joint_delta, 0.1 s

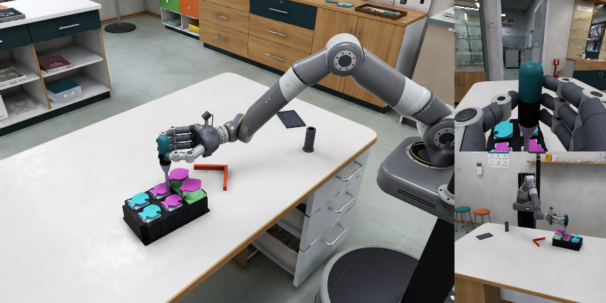R joints -32 52 1 88 113 70 -82, 658 595 236, 30 95 0, 95 -30 0, 29, tips 0 -28 175, 30 25 178, 0 25 178, -30 25 178. Torso joints 679. Base. Camera -129 1197 915, 55 -61 -57, -74 -67 1

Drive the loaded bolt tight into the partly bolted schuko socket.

R500498500503500501498486t500524491i500487496m500486495r500485495 B500500500
